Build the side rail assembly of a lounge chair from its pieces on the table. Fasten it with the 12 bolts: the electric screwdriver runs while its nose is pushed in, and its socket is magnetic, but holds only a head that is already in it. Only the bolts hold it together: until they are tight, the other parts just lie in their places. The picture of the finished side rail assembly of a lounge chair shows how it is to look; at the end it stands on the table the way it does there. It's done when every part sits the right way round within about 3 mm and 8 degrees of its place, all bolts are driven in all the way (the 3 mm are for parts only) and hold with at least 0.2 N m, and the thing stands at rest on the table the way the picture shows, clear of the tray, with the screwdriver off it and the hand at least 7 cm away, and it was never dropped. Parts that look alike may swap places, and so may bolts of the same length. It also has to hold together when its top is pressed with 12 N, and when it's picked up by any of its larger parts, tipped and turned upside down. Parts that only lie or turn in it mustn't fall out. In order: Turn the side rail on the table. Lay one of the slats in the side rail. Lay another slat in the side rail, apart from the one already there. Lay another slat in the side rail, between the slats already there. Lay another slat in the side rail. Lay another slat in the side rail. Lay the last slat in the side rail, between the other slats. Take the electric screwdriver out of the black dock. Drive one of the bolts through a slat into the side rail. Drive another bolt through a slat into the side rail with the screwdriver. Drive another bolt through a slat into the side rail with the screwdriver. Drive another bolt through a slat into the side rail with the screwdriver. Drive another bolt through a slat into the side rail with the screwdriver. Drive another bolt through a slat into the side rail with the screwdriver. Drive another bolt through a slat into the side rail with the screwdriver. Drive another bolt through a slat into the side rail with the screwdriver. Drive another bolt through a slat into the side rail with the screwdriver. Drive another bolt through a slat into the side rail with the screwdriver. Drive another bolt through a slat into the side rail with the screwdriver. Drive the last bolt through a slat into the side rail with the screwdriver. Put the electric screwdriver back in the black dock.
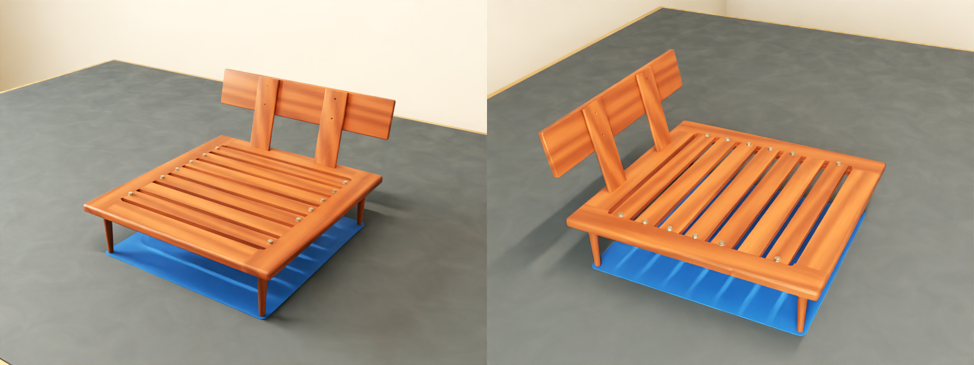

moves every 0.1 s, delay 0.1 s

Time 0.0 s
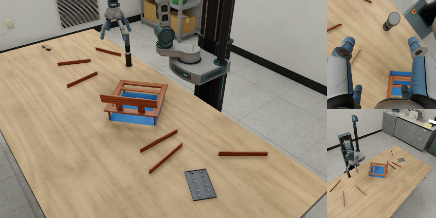C537 R427676670500600500561500421160t500407658i593500658m500593658r407500658e495620691

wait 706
Re500497504
R500501500
Re501490503
Re501487501
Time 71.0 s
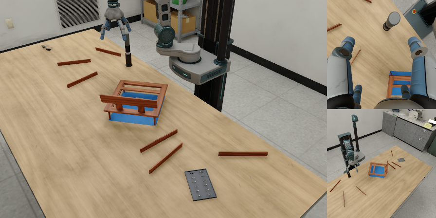C537 R427677670501600500561500421160t500407658i593500658m500593658r407500658e494618693

Re501484501
Re501484501
Re501482501
Re500481501
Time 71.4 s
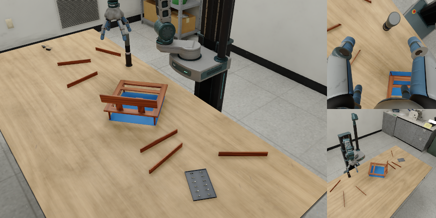C537 R427676670500600500561500421160t500407658i593500658m500593658r407500658e495613693

Re499481501
Re499480501
Re499481501
Re498482500
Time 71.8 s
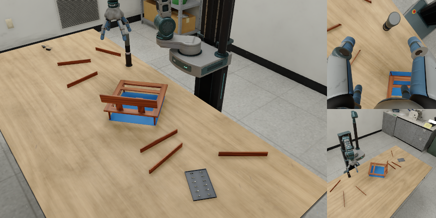C537 R427676670501600500561500421160t500407658i593500658m500593658r407500658e494603693

Re498483500
Re498485500
R500499500e498487500
hold
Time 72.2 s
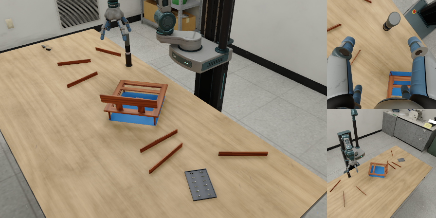C537 R427677670500600500561500421160t500407658i593500658m500593658r407500658e493597693

Re499493500
R500499500
hold
hold
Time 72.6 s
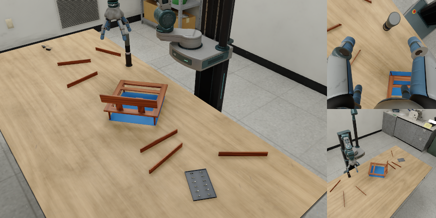C537 R427676670500600500561500421160t500407658i593500658m500593658r407500658e493595693

hold
hold
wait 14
R499500497500499500500
R496501491500495500500
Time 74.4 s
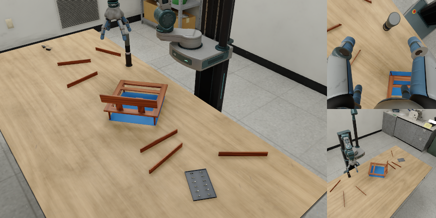C537 R427676670500600500561500421160t500407658i593500658m500593658r407500658e493595693

R493503481500490500500t500502501i497500501m500497501r503500501
R490506470500485500500t500507503i489500504m500489504r511500504
R488508461500482500500t500514504i478500506m500478506r522500506
R487510453500479500500t500525505i461500506m500461506r539500506
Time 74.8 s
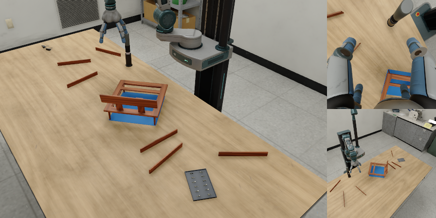C537 R423678658501600500576500435151t500414660i584500661m500584661r416500661e486596687

R487513448500477501500t500523504i463500504m500463504r537500504
R489516445500476501500t500525501i461500498m500461498r539500498
R492517446499476501500t500512499i481500497m500481497r519500497
R495517447499477500500t500486495i521500494m500522494r478500494
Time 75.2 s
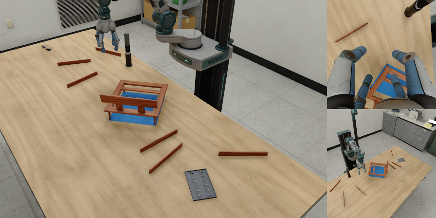C537 R418685636501600501593500464079t500443663i541500663m500541663r459500663e476600673

R498517448499478500500t500494494i523500494m500523494r477500494
R502518448500478501500t500493495i523500495m500523495r477500495
R505518448500478501500
R508519449499478501500
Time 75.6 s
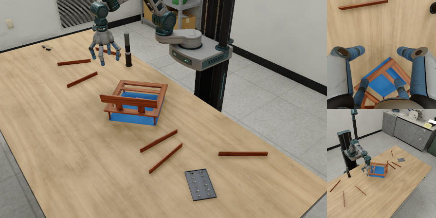C537 R418692614501600501600499496114t500433658i566500658m500566658r434500658e470606659

R509520451499478500500
R511521455499479500500
R513521458499481501500
R514519461499483501500
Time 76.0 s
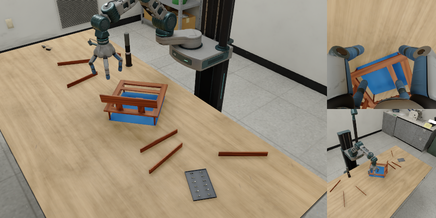C537 R423701595501600501596499527117t500432657i567500657m500568657r432500657e468612645

R514517466500485500500
R513515473500488500500
R511512480499491501500
R508507486499493501500
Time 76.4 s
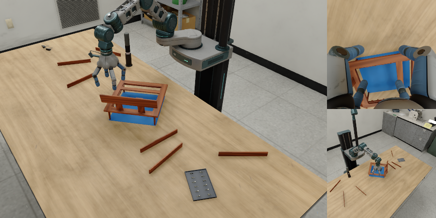C537 R428707583500600501590500544117t500432657i567500657m500568657r432500657e469617636

R506504490500496500500
R503502495500498500500
R501501499
hold
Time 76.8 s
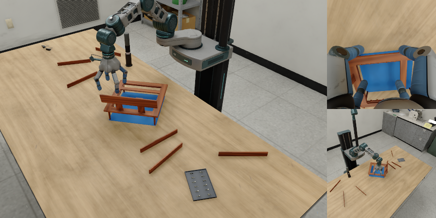C537 R429709580500600501588500548117t500432657i567500657m500568657r432500657e470618634

hold
hold
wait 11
R501502500500501500500
R502509499500502500500
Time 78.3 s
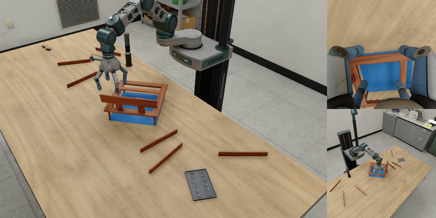C537 R430709580500600501588500547117t500432657i568500657m500568657r432500657e470618634

R503518498500504500500
R503526498500506500500
R503531498499507500500
R503532499499506500500
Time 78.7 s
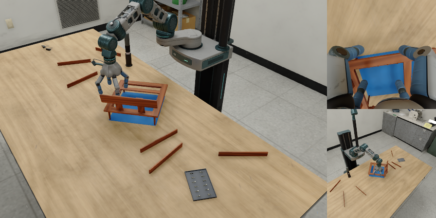C537 R431719579500600500592500540117t500432657i568500657m500568657r432500657e468621631

R502528499500505500500
R500520499500503500500
R499513500500504500500
R499505500499507500500
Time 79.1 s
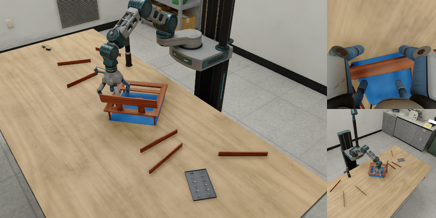C537 R431728579500600501594499535117t500432657i568500657m500568657r432500657e467625629

R500500500500511500500
R500498501500515500500
R501499504500519500500
R503500511500522500500
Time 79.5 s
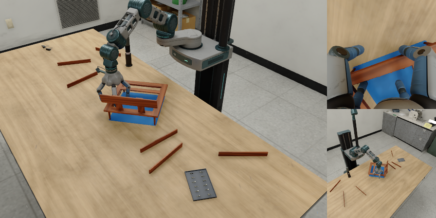C537 R431728579500600500599500515117t500432657i570500657m500568657r431500657e467625629

R506500518500526500500
R508499522500528500500i495500501r502500500
R511499523500529500500
R514499524500530500500i492500501
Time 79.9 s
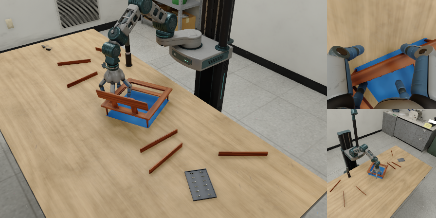C537 R433728587500600500599500488117t500432657i572500657m500568657r432500657e468621633

R516499524500530500500i491500501
R519499522501530500500
R521499520500530499500i491500500r504500500
R522499517500530499500i491500500
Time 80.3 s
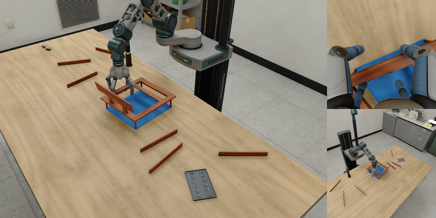C537 R440728598500600500587500451117t500432657i570500657m500568657r430500657e472613640

R524499515500530499500e510489511
R525499513500530500500i491500500r506500501
R526498510500529500500r507500501
R526497508500529500500r508500501
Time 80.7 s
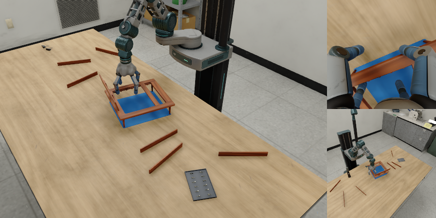C537 R449728604500600500564500423117t500432657i568500657m500568657r429500657e476609644

R525497505500528500500r509500501
R523498503500526499500r510500501
R519498501500523499500
R514498500499518500500i491500501r510500500
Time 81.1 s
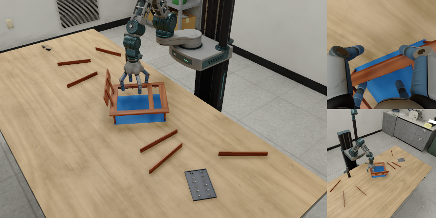C537 R457728607500600501540501409117t500432657i568500657m500568657r430500658e480606645

R510499499t500494500i498500501m500506500r504500501
R505499499500503499500i499500501r503500501
R502498498500496499500i500500501
R501497499500489500500i501500501r503500501
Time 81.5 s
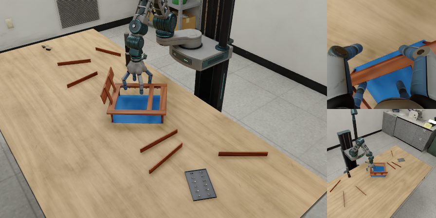C537 R460727607500600500534500406126t500427657i568500658m500572657r430500658e482605645

R500491500500486500500i502500500r499500500
R500478501500489500500i504500499r496500499
R500468500500494500500i504500499r495500499
R500467500500497500500i504500499
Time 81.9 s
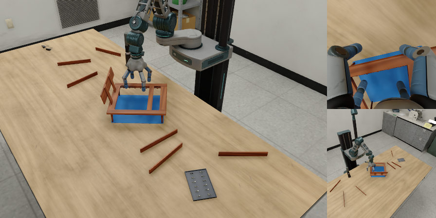C537 R461719607500600500550500413128t500426657i571500658m500573657r429500658e485602650

R500471500
R500478501
R500485501
R500493500
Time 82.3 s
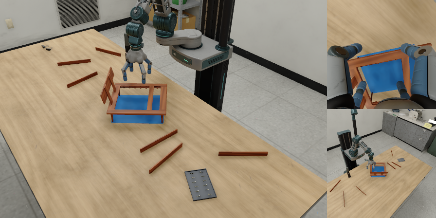C537 R461709607500600500551500414128t500426657i573500657m500573657r427500658e488599656

hold
hold
hold
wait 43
R498498504500503500500
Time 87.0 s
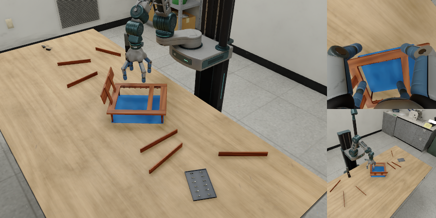C537 R461709607500600500551500414128t500426657i573500657m500573657r427500658e488599656

R495494510500507500500
R491487520500513500500
R488481529500518500500
R485478536500524500500t500503500i496500500m500496500r503500500
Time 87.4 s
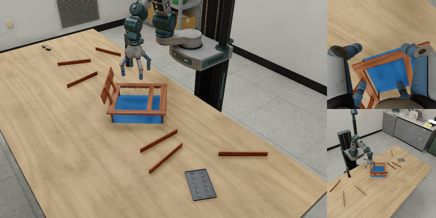C537 R458705612500600500539500408128t500426657i573500657m500573657r427500658e489598660

R482478543501528499500t500506501i490500501m500491501r509500501
R481481546501530499500t500514501i480500501m500480501r520500501
R482483546500531500500t500521499i469500498m500469498r531500498
R482485545500531500500t500515499i480500498m500480498r520500498e508498529
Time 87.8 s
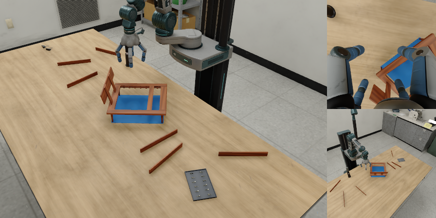C537 R451697630500600500499500400105t500436658i560500658m500561658r439500659e492595675

R481484544501531500500t500492499i513500499m500513499r488500499
R480483545501531499500t500488500i519500500m500519500r481500500
R480483544501531500500
R481484544500531500500t500499500i504500500m500504500r496500500
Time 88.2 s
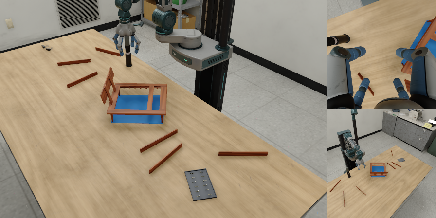C537 R443690649500600500455500411108t500436657i562500657m500562658r438500658e496594686

R481485545500531500500t500501500
R480485546501531500500t500503500i495500500m500495500r505500500
R481485546501530500500t500510500i484500499m500484499r515500499
R481485546500531500500t500518498i472500496m500472496r527500496
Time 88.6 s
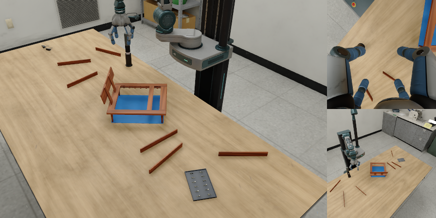C537 R434682671500600500417500444101t500439657i559500657m500559657r441500658e499594692

R481485546500531500500t500529494i459500489m500459489r541500489
R481487545501531500500t500496501i508500501m500508501r492500501
R481491545501531500500t500487502r480500503
R480495545500531500500
